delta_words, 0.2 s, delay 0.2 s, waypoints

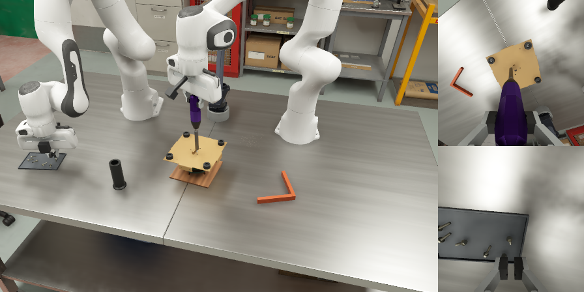R -619 849 1059, 0 100 0, 100 0 5, 8. L -74 583 999, 0 100 0, -74 0 67, 34. Camera 1653, 0 61 80, 100 -1 0

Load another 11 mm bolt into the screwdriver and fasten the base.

R left 1 down 14 near 1 open 1 L left 1 down 3 away 2 tipaway 0 close 34
